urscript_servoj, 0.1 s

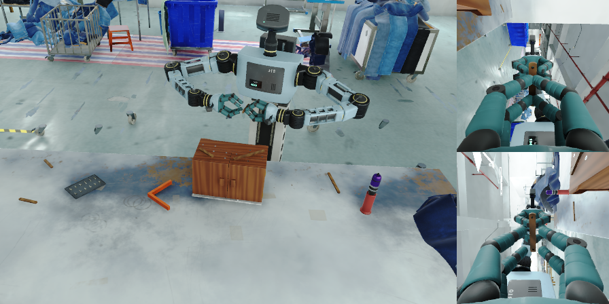R joints 60 66 -70 120 -12 38 -92, 404 -35 1075, 0 100 0, -1 0 -100, 16, tips 19 -16 131, 19 16 131, -19 16 131, -19 -16 131. L joints 72 64 -83 120 -5 35 -97, 402 15 1076, -1 -100 0, 0 0 100, 0, tips 18 5 129, 19 -6 129, -19 -5 129, -19 4 129. Torso joints 658. Base. Camera 1831 425 1832, -78 -27 -56, -36 93 5
servoj([1.0511, 1.1602, -1.2291, 2.0974, -0.2152, 0.6683, -1.6046]) # right
rq_move(218) # right
set_thumb([0.019, -0.016, 0.131]) # right
set_index([0.019, 0.016, 0.131]) # right
set_middle([-0.019, 0.016, 0.131]) # right
set_ring([-0.019, -0.016, 0.131]) # right
servoj([1.2583, 1.1228, -1.4516, 2.0993, -0.0951, 0.6022, -1.6959]) # left
rq_move(255) # left
set_thumb([0.018, 0.005, 0.129]) # left
set_index([0.019, -0.006, 0.129]) # left
set_middle([-0.019, -0.005, 0.129]) # left
set_ring([-0.019, 0.004, 0.129]) # left
set_torso([0.658])
set_base([0.000, 0.000, 0.0000])

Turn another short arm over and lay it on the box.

servoj([1.0639, 1.1260, -1.2402, 2.1019, -0.2406, 0.6318, -1.5890]) # right
set_thumb([0.019, -0.017, 0.115]) # left
set_index([0.019, 0.028, 0.103]) # left
set_middle([-0.019, 0.027, 0.103]) # left
set_ring([-0.019, -0.028, 0.104]) # left
set_base([0.000, 0.000, -0.0001])
